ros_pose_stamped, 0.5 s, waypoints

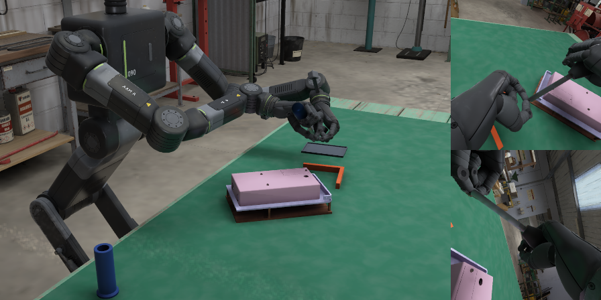R 589 113 191, 68 -36 -64, 71 53 46, 0, tips 16 44 123, 24 52 125, 6 50 124, -10 37 75, -23 36 73. L 545 240 128, -21 -76 -62, -98 16 14, 0, tips 17 -39 106, 19 -51 108, 6 -45 63, -10 -43 56, -22 -42 51. Base. Camera 1081 -1256 719, -46 81 -37, 87 49 -1
right_pose: {position: {x: 0.5886, y: 0.1131, z: 0.1907}, orientation: {x: 0.481, y: 0.766, z: 0.035, w: 0.425}}
right_gripper: {position: 0.0000}
right_thumb: {thumb_x: 0.0159, thumb_y: 0.0440, thumb_z: 0.1225}
right_index: {index_x: 0.0235, index_y: 0.0520, index_z: 0.1251}
right_middle: {middle_x: 0.0059, middle_y: 0.0502, middle_z: 0.1240}
right_ring: {ring_x: -0.0100, ring_y: 0.0370, ring_z: 0.0750}
right_little: {little_x: -0.0231, little_y: 0.0359, little_z: 0.0725}
left_pose: {position: {x: 0.5455, y: 0.2403, z: 0.1281}, orientation: {x: 0.607, y: -0.665, z: 0.233, w: 0.369}}
left_gripper: {position: 0.0000}
left_thumb: {thumb_x: 0.0174, thumb_y: -0.0394, thumb_z: 0.1065}
left_index: {index_x: 0.0191, index_y: -0.0514, index_z: 0.1084}
left_middle: {middle_x: 0.0064, middle_y: -0.0445, middle_z: 0.0629}
left_ring: {ring_x: -0.0102, ring_y: -0.0431, ring_z: 0.0562}
left_little: {little_x: -0.0218, little_y: -0.0418, little_z: 0.0512}
base: {forward: 0.0000, left: 0.0000, turn_left: 0.000}

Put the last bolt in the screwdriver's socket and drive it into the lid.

right_pose: {position: {x: 0.5872, y: 0.1148, z: 0.1890}, orientation: {x: 0.479, y: 0.766, z: 0.029, w: 0.428}}
right_thumb: {thumb_x: 0.0164, thumb_y: 0.0494, thumb_z: 0.1205}
right_index: {index_x: 0.0223, index_y: 0.0456, index_z: 0.1237}
right_middle: {middle_x: 0.0056, middle_y: 0.0482, middle_z: 0.1226}
right_ring: {ring_x: -0.0102, ring_y: 0.0404, ring_z: 0.0649}
right_little: {little_x: -0.0211, little_y: 0.0388, little_z: 0.0591}
left_pose: {position: {x: 0.5454, y: 0.2358, z: 0.1339}, orientation: {x: 0.602, y: -0.668, z: 0.235, w: 0.368}}
left_thumb: {thumb_x: 0.0197, thumb_y: -0.0543, thumb_z: 0.0956}
left_index: {index_x: 0.0221, index_y: -0.0392, index_z: 0.1001}
left_middle: {middle_x: 0.0064, middle_y: -0.0447, middle_z: 0.0636}
left_ring: {ring_x: -0.0107, ring_y: -0.0425, ring_z: 0.0566}
left_little: {little_x: -0.0214, little_y: -0.0418, little_z: 0.0513}
base: {forward: -0.0001, left: 0.0001, turn_left: 0.000}
